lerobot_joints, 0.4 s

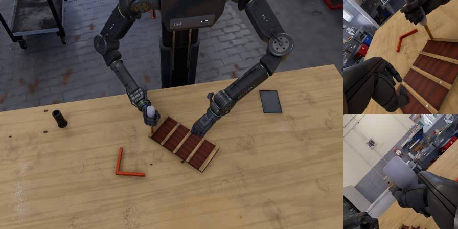R joints -16 37 -27 98 46 33 67, 436 -187 172, 58 81 6, 80 -58 13, 0, tips 30 55 86, 17 30 59, 5 29 59, -7 25 56, -18 24 54. L joints 75 21 -111 85 73 -26 5, 495 -30 127, 0 0 -100, -38 92 0, 4, tips 15 -27 90, 15 -52 92, 5 -36 62, -9 -34 56, -18 -33 50. Torso joints 829. Base. Camera 1076 -268 1200, -54 10 -84, 18 98 1
{"right_j1.pos": -15.8, "right_j2.pos": 37.2, "right_j3.pos": -27.0, "right_j4.pos": 97.5, "right_j5.pos": 45.9, "right_j6.pos": 32.8, "right_j7.pos": 67.2, "right_grip.pos": 0, "right_thumb_x.pos": 30.2, "right_thumb_y.pos": 54.9, "right_thumb_z.pos": 85.6, "right_index_x.pos": 16.8, "right_index_y.pos": 30.3, "right_index_z.pos": 59.0, "right_middle_x.pos": 4.7, "right_middle_y.pos": 29.0, "right_middle_z.pos": 58.9, "right_ring_x.pos": -7.5, "right_ring_y.pos": 25.3, "right_ring_z.pos": 55.5, "right_little_x.pos": -17.9, "right_little_y.pos": 24.5, "right_little_z.pos": 53.6, "left_j1.pos": 74.8, "left_j2.pos": 21.0, "left_j3.pos": -110.8, "left_j4.pos": 85.0, "left_j5.pos": 73.0, "left_j6.pos": -26.4, "left_j7.pos": 5.1, "left_grip.pos": 5, "left_thumb_x.pos": 14.8, "left_thumb_y.pos": -27.1, "left_thumb_z.pos": 90.4, "left_index_x.pos": 15.0, "left_index_y.pos": -51.6, "left_index_z.pos": 91.9, "left_middle_x.pos": 5.3, "left_middle_y.pos": -36.3, "left_middle_z.pos": 62.2, "left_ring_x.pos": -8.5, "left_ring_y.pos": -33.7, "left_ring_z.pos": 55.6, "left_little_x.pos": -17.6, "left_little_y.pos": -33.2, "left_little_z.pos": 50.3, "t1.pos": 829.1, "forward.pos": 0.0, "left.pos": 0.0, "turn_left.pos": 0.0}

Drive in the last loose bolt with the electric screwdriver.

{"right_j1.pos": -15.3, "right_j2.pos": 37.3, "right_j3.pos": -27.6, "right_j4.pos": 96.6, "right_j5.pos": 45.6, "right_j6.pos": 33.7, "right_j7.pos": 67.9, "right_grip.pos": 0, "right_thumb_x.pos": 28.3, "right_thumb_y.pos": 59.2, "right_thumb_z.pos": 83.2, "right_index_x.pos": 18.5, "right_index_y.pos": 38.3, "right_index_z.pos": 46.1, "right_middle_x.pos": 4.4, "right_middle_y.pos": 39.0, "right_middle_z.pos": 46.9, "right_ring_x.pos": -8.5, "right_ring_y.pos": 36.5, "right_ring_z.pos": 42.2, "right_little_x.pos": -18.1, "right_little_y.pos": 33.4, "right_little_z.pos": 37.6, "left_j1.pos": 74.8, "left_j2.pos": 21.0, "left_j3.pos": -110.8, "left_j4.pos": 84.9, "left_j5.pos": 73.2, "left_j6.pos": -26.4, "left_j7.pos": 5.0, "left_grip.pos": 6, "left_thumb_x.pos": 14.9, "left_thumb_y.pos": -27.1, "left_thumb_z.pos": 90.4, "left_index_x.pos": 14.9, "left_index_y.pos": -51.6, "left_index_z.pos": 91.8, "left_middle_x.pos": 5.4, "left_middle_y.pos": -36.3, "left_middle_z.pos": 62.3, "left_ring_x.pos": -8.5, "left_ring_y.pos": -33.7, "left_ring_z.pos": 55.6, "left_little_x.pos": -17.5, "left_little_y.pos": -33.2, "left_little_z.pos": 50.4, "t1.pos": 828.9, "forward.pos": 0.0, "left.pos": 0.0, "turn_left.pos": 0.0}
